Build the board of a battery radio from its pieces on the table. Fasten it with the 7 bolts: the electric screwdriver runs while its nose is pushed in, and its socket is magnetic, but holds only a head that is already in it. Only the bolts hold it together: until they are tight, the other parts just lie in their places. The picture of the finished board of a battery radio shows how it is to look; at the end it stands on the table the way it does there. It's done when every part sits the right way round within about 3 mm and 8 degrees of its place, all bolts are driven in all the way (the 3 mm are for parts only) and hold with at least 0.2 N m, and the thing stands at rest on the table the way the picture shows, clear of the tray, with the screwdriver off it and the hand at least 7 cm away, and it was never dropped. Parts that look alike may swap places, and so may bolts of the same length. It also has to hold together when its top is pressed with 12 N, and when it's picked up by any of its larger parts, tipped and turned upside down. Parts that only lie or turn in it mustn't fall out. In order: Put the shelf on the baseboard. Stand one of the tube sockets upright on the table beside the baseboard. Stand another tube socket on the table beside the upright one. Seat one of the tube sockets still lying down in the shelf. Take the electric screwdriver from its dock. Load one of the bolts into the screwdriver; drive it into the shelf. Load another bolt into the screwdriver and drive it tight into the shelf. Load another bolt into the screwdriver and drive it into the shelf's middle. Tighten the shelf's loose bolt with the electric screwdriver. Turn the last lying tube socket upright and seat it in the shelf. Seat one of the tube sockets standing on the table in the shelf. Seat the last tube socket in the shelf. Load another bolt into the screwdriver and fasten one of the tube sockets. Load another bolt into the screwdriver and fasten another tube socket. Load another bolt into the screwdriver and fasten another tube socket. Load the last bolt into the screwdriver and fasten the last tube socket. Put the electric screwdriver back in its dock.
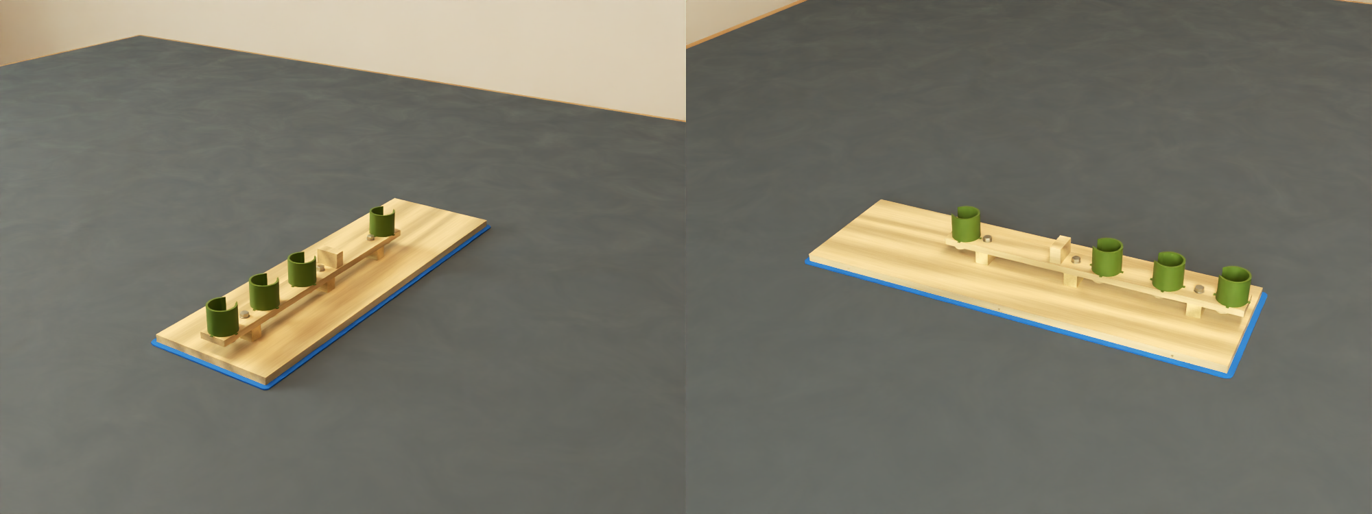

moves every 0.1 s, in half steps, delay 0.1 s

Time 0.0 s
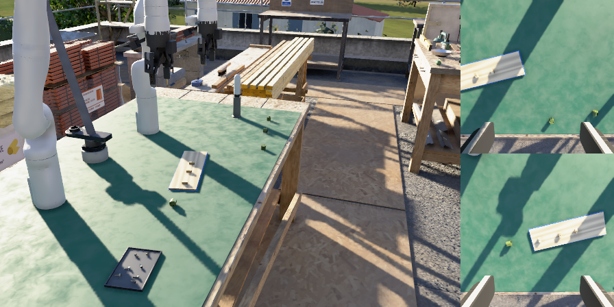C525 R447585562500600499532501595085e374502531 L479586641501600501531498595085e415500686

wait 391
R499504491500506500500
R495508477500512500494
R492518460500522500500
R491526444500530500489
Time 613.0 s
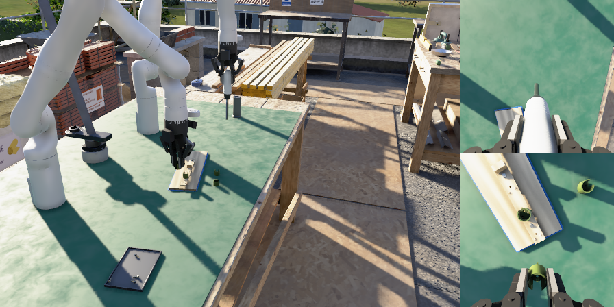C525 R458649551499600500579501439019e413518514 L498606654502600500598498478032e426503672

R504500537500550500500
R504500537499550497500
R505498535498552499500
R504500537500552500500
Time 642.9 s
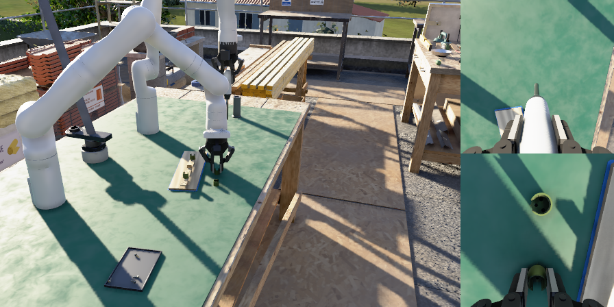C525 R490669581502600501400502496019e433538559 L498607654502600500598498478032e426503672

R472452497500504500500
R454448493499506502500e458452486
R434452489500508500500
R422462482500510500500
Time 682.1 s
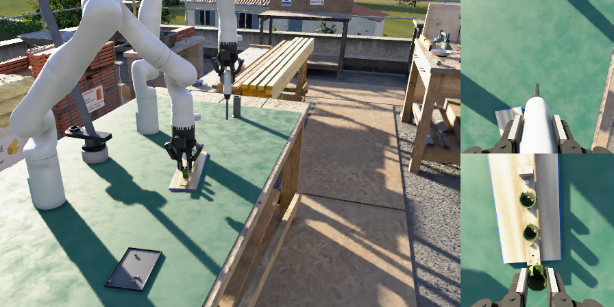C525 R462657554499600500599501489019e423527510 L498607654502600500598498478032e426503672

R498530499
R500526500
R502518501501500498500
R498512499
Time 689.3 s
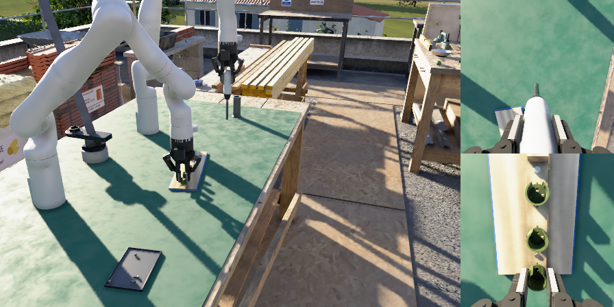C525 R462666554499600500600501492019e428531511 L498607654502600500598498478032e426503672

hold
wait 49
R500500500500500500515
R500500500500500500513
hold
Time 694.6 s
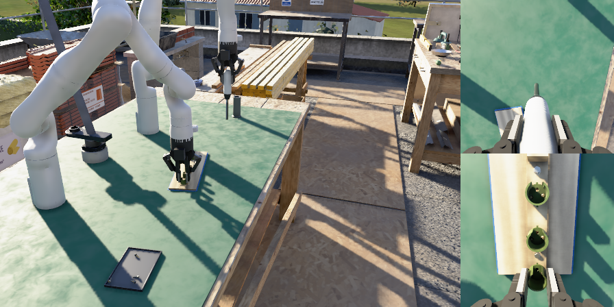C525 R462666554499600500600501492019e428531511 L498607654502600500598498478032e426503672

hold
hold
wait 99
R500498500
R500492500
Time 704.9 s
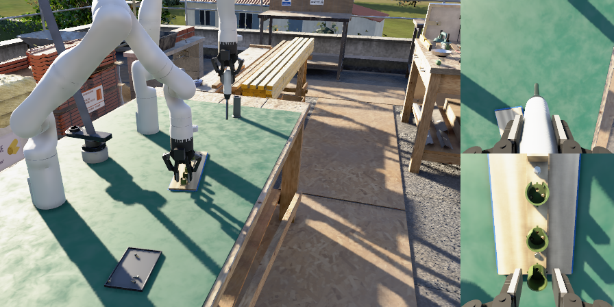C525 R462666554499600500600501492032e428531511 L498607654502600500598498478032e426503672

R499482497
R498470493498498499500
R496460486498494499497
R495452471498488499500
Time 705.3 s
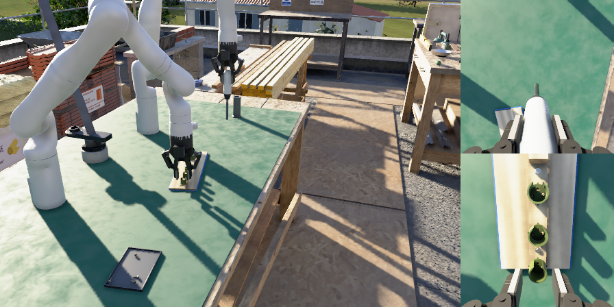C525 R461662553499600499600501493033e424527510 L498607654502600500598498478032e426503672

R491450446497484501492
R485456423497476501500
R480464407496470501496
R475476399494468500500
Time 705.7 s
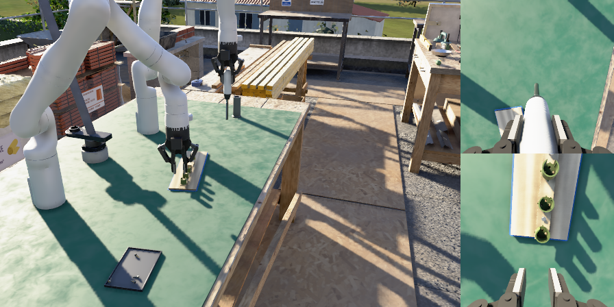C525 R459652540500600497600500508020e412522500 L498607654502600500598498478032e426503672

R473488396494468500496
R475494391494468500500
R478498389494468500500e446500440
R477500391494468500497
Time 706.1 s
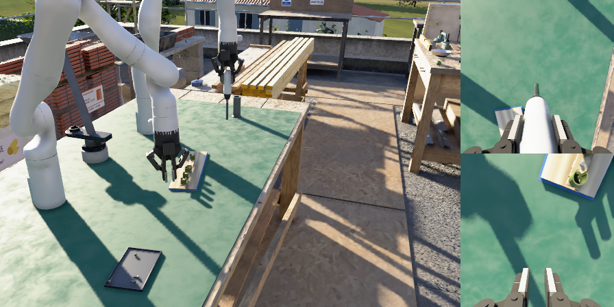C525 R454649518502600492595501532016e400520488 L498607654502600500598498478032e426503672

R477504391494468498496
R477504393494470498500e439508442
R479504392496470499500
R481510392497468497500e439522435
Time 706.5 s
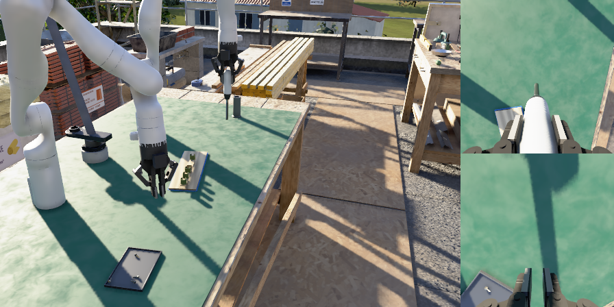C525 R449649495505599490585501553012e387521475 L498607654502600500598498478032e426503672

R479520392495468496500
R479532398495470496503
R482540408495470496500
R483550425495474496500
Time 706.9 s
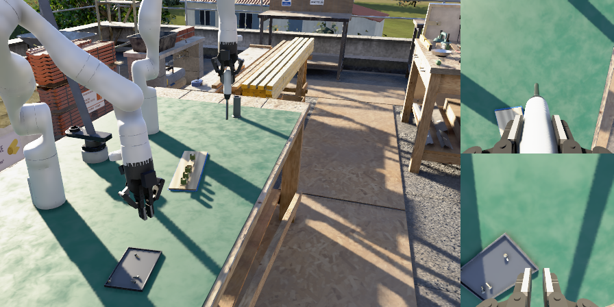C525 R445654473510599489570501571012e376528462 L498607654502600500598498478032e426503672

R487556443497478497495e484540453
R491552463497486497500
R496542480
R498528493498498499505
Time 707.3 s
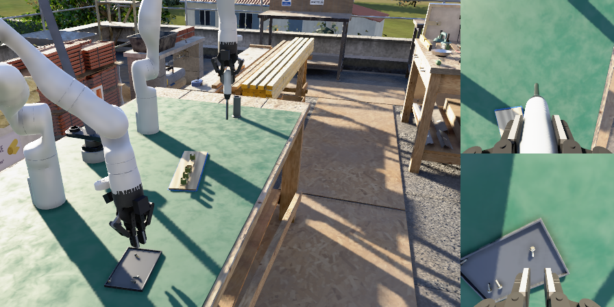C525 R443665462514598489560501580015e374535455 L498606654502600500598498478032e426503672

R500518500
hold
R501502503
hold
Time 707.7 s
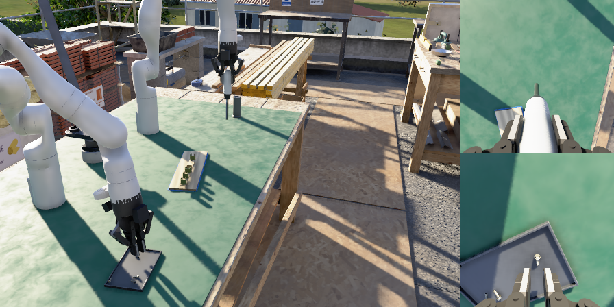C525 R442668461514598488559501581010e376536454 L498606654502600500598498478032e426503672

hold
hold
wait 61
R496504501
R494506500
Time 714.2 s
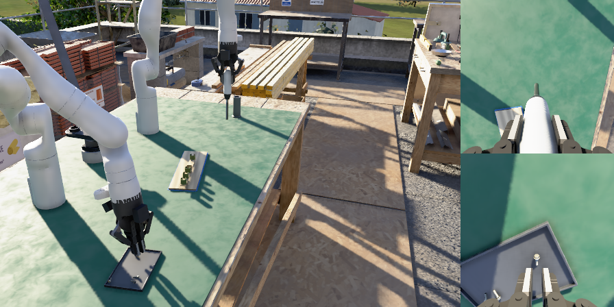C525 R442669461514598488559501581010e376536454 L498607654502600500598498478032e426503672

R496510501
R499510502
R501512504
R500510500
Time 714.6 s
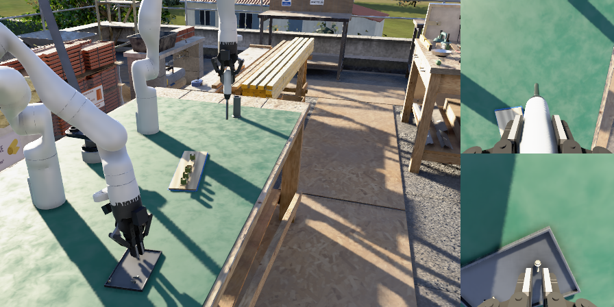C525 R442671462514598488559501581010e377537454 L498606654502600500598498478032e426503672

R498512499
R500510500
R500506500
R500500500
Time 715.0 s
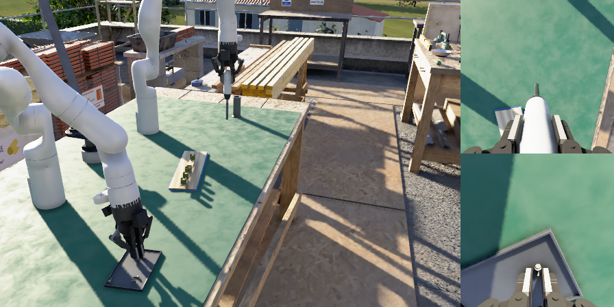C525 R442672461514598488559502581010e378538453 L498606654502600500598498478032e426503672

hold
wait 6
R500500500500500500495
R500500500500500500495
R500500500500500500495
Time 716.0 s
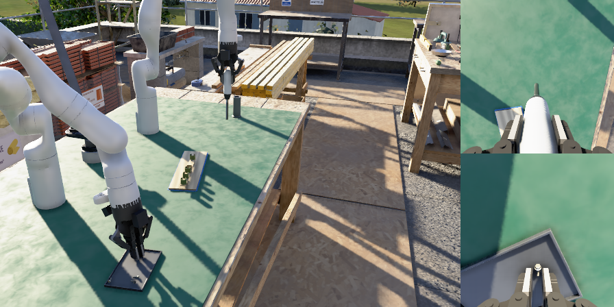C525 R442672461514598488559501581009e377538453 L498607654502600500598498478032e426503672

R501502498500500500494
R500502500
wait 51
R500500500 L499498497
R500494500 L496492488500504500500
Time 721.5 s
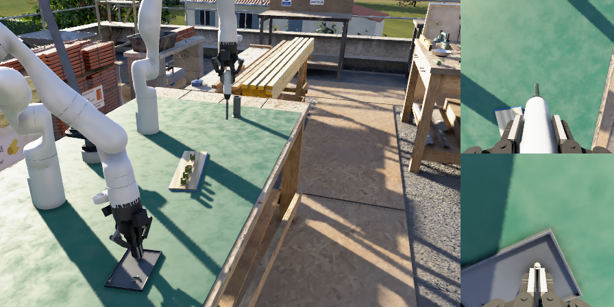C525 R442672461514598488559501581002e377538453 L498607654502600500598498478032e426503672

R499484502 L492486472500508500500
R502474507503504503500 L489478452500512500500
R506470519506510508500 L482476433500516500500
R513468538511518516500 L478476415500520500500
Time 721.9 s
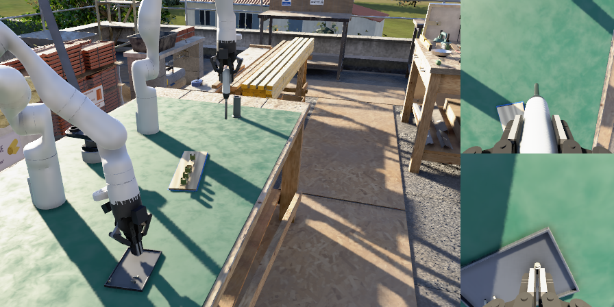C525 R442668463512599489561501579002e376536455 L496603646502600499596498472032e425503671

R520472555518526521500 L474478401500524500500
R525478571525534525500 L472486396500526500500
R528484585532538530500 L472494394500526500500
R528484592535538528500 L470498395500524500500
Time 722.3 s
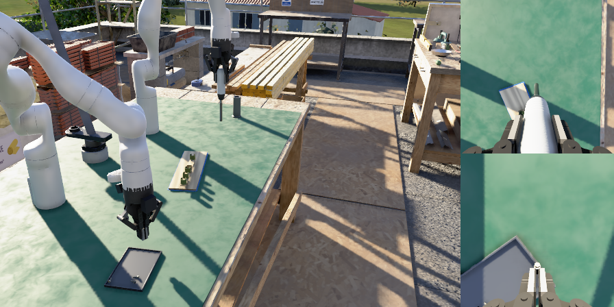C525 R445662475496600503576501565002e387539455 L491600625502600500589498455032e426504665

R528486592538540525500 L468496394498524499500
R529488590539542522500 L470496395498526499500
R531488590542542520500e527562469 L472498396500526500500
R532486589543540516500 L468498392500524500500
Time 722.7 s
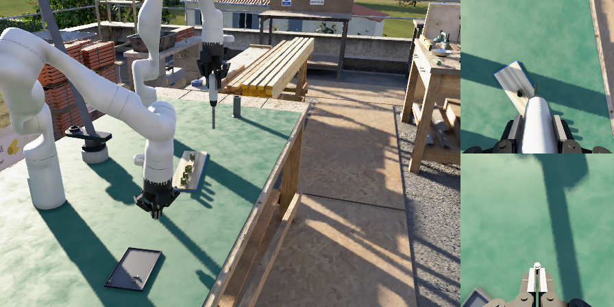C525 R451659494484593532591502540002e396549451 L485599603502600499580497440032e429508654

R532486587542540512500 L466498392500524500500
R533484585544542508500 L469496391498526499500
R533482585545542504500 L471498391497526501500
R532482587546542503500 L473500392497524501500
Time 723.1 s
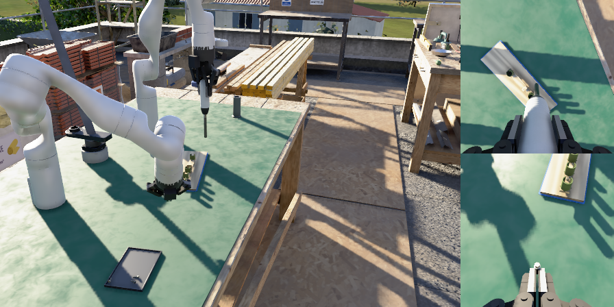C525 R458656512491578562599502513002e396561444 L478599580502600499567498426032e432514641

R530484588545542498500 L474504394500524500500
R529484583544542496500 L476508408500522500500
R528482579540538492500 L479510423498518499500
R528482575532532492500 L486506447498512499500
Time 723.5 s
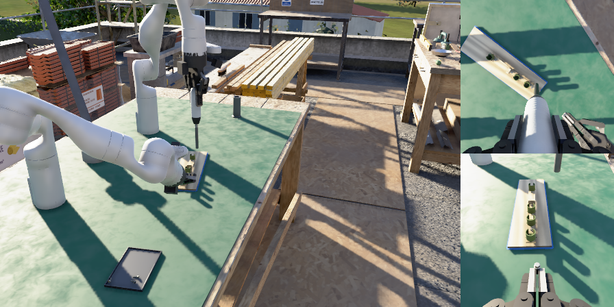C525 R464653530512555583599502484002e388576435 L473600559501600499554498416032e435525626

R523484569523524493500 L491504465498508499500
R519488557514514496500 L497500484
R515494545507508498500
R510496533
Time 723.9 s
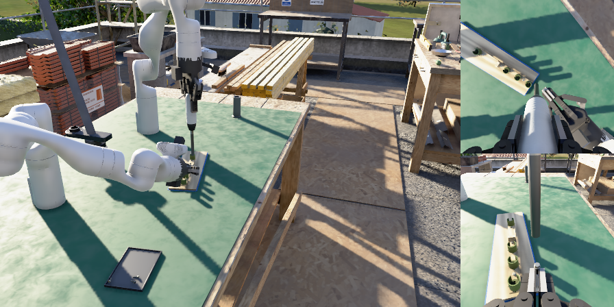C525 R469650544526542587596501471002e389585433 L471601552502600498549497413032e435528622

R504498520
R501500509 L500498500
hold
R499500502
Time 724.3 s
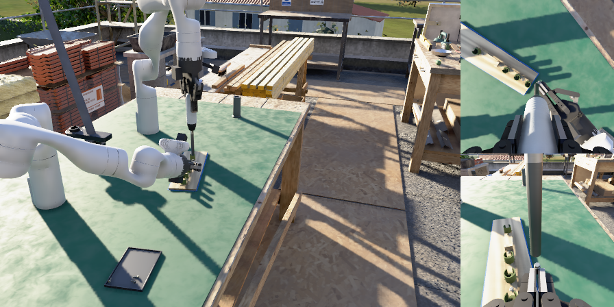C525 R470650548527541587595501470002e391585434 L471601553502600498550497413032e435527622

hold
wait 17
L500502500
L500508500
L500512500
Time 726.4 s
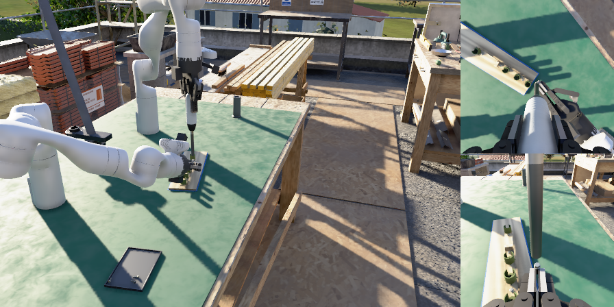C525 R470650548527541587595501470002e391585434 L471602552502600498550497413032e435527622

L500512500
L500510500
L500508500
hold
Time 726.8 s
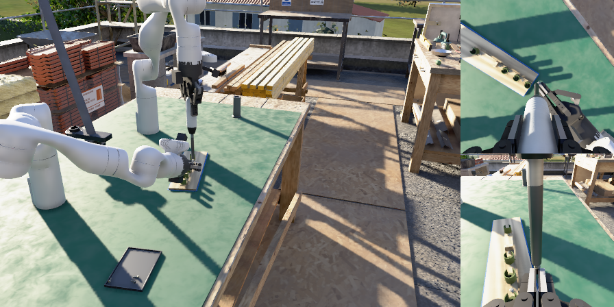C525 R470650548527541587595501470002e391585434 L471605553502600498550497413032e435527622

R500498500 L500500500
L500502500
hold
hold
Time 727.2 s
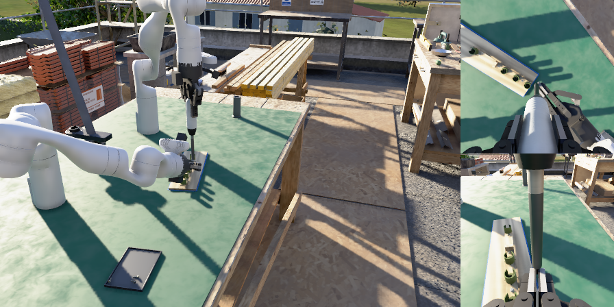C525 R470650548527541587595501470002e391585434 L471605552502600498549497413032e435527623

hold
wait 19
L500498500502502501500
L500498500502516501500
L501500498502528501500
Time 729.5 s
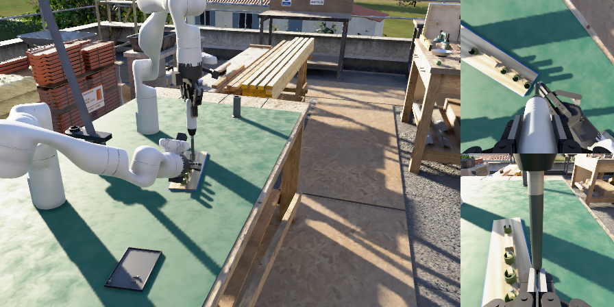C525 R470650548527541587595501470002e391585434 L471605552502600498545497411032e435527622

L501502498500534500500
L501502498500536500500
L500502500500536500500
L500502500502536501500
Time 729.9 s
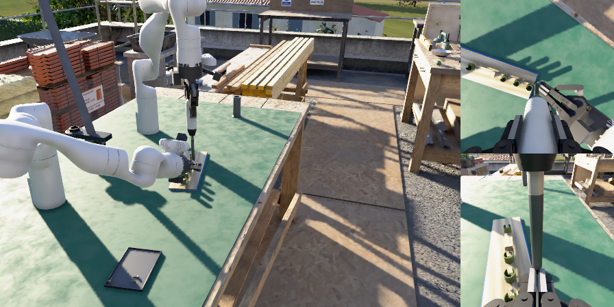C525 R470650548527541587595501470002e391585434 L472605552501600498521497402032e436528623

L500502500502536501500
L500502500500536500500
L498500499500534500500
L499500497500534500500
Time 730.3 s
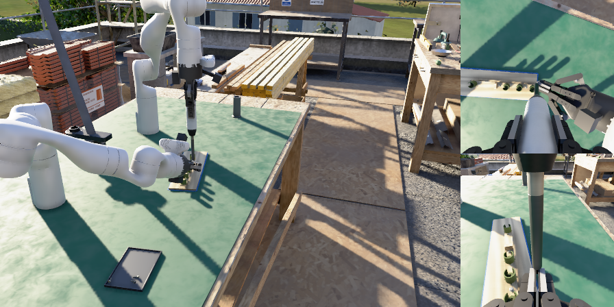C525 R470650548527542587595501470002e391585434 L472606552501600498494498400032e438528623

L499500497500536500500
L500500500500536500500
L499500502500536500500
L499500502500536500500
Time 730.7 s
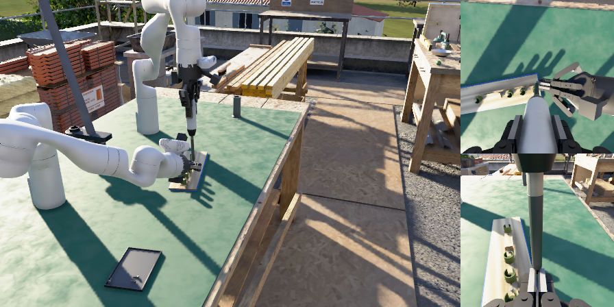C525 R470650548527542587595501470002e391585434 L472605551501600498468499405032e439528623

L500500500500534500500
L500500500500534500500
L499500497500536500500
L499500497500528500500
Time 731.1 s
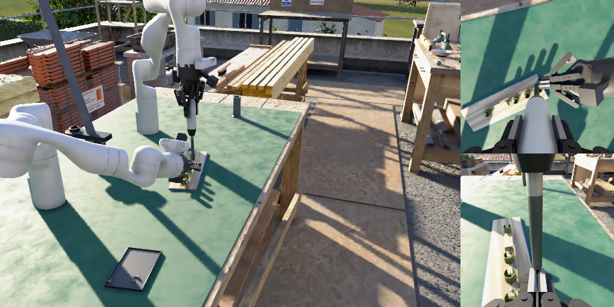C525 R470650548527541587595501470002e391585434 L472605551500600498444499417032e440528624

L501498498500514500500
hold
L500498500
L500500500500500500500
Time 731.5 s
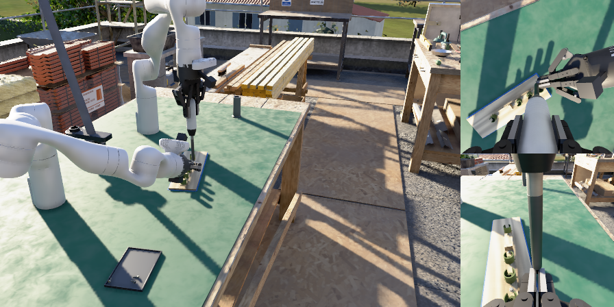C525 R470650548527541587595501470002e391585434 L472606551500600499439499421032e441528624

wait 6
R500498500503500499500
hold
hold
hold
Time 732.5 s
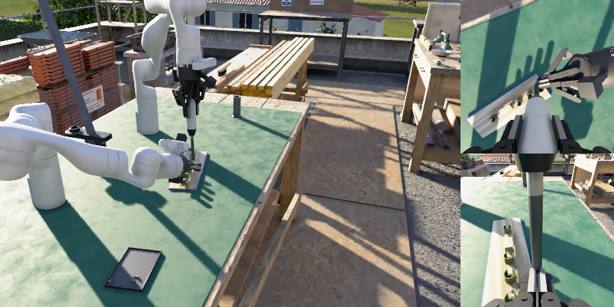C525 R470650548527541587595501470002e391586433 L472605551500600499439499421032e441528624

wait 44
R500500500500500500514
R500500500500500500504
hold
hold
R499500497
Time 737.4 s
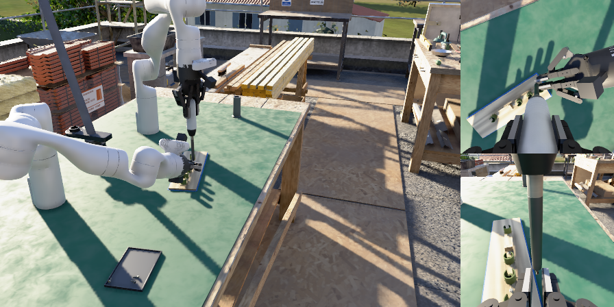C525 R470650548527541587595501470010e391586434 L472606551500600499439499421032e441529624

R497500491
R496500482 L498494499
R491500470 L497492501
R487500458497500501500 L495490503
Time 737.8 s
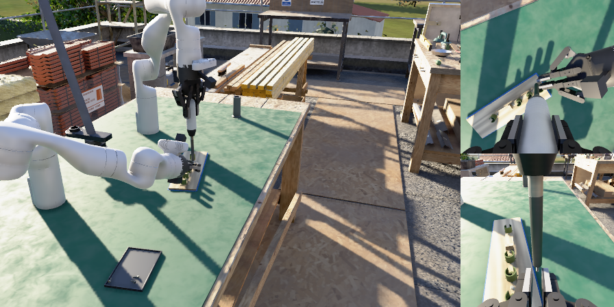C525 R469650545527541587595501470010e387586432 L471606551500600499439499420032e441528624

R484500442493500502500 L489496507
R482498429488498504506 L482510511
R477498417480496508500 L472528514499500502500
R474498407474496508505 L468538515
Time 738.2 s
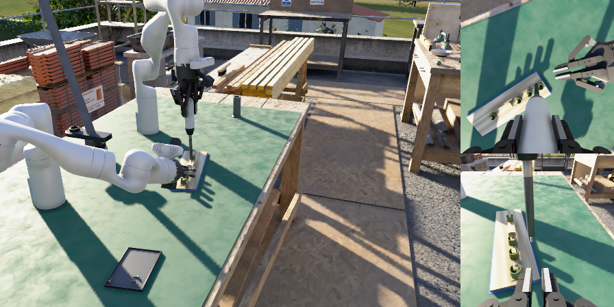C525 R465650532526547585595501470012e379577433 L469607553500600499439499421032e439525627

R474498401470494509500 L472546514
R475500397467494510500 L477546511
R473500396465494511500 L489538507499500502500
R473502392465496511504 L495526503
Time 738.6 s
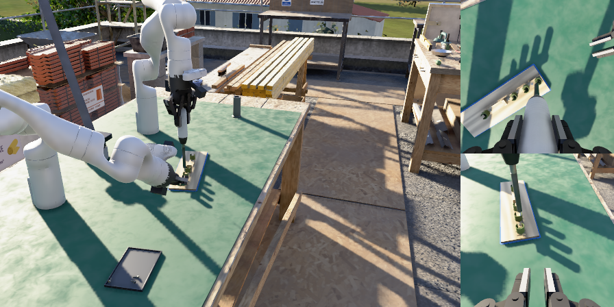C525 R459649511520566573596501473015e374558439 L463617555499600498439498421032e437523629

R474502394465494511500 L501516503500500500500
R476502395465494511500 L499512502
R477500398465494509500
R478502396463494509500 L500500500
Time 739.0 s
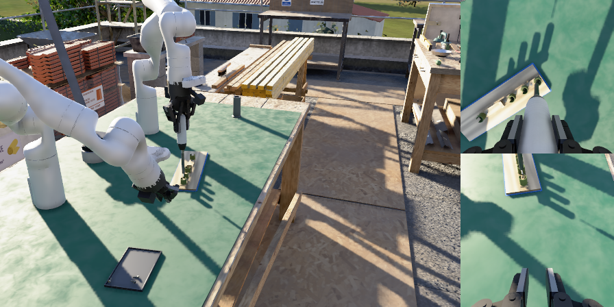C525 R454649488512583555597502476019e373546446 L463620556499600498439498421032e437523628

R480504396463494509500
R482506397463496509500
R477514398463496509505
R478522402464494507500
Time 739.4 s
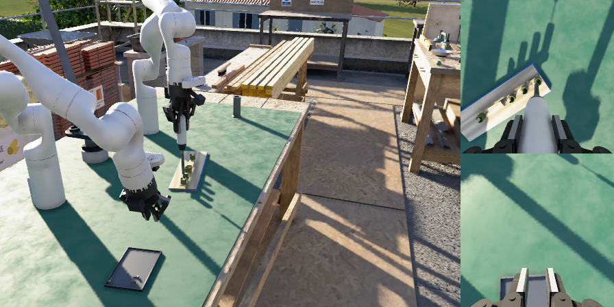C525 R449650466506595532598501478019e375538452 L463620556499600498439498421032e437523628

R479534406464494507500
R480544415466496508497
R482554433471496505500
R485556449478496503500
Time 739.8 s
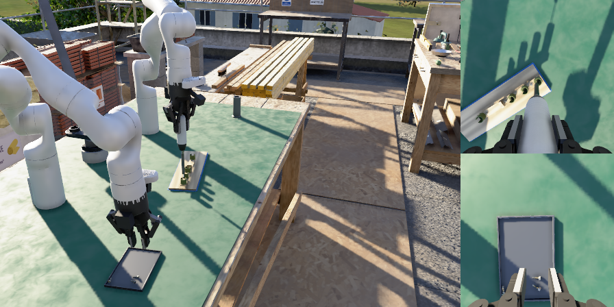C525 R444658447500600509598502481024e379537454 L463620556499600498439498421032e437523628

R493550470487498502500
R497538484491500501500
R499526496
R500516500
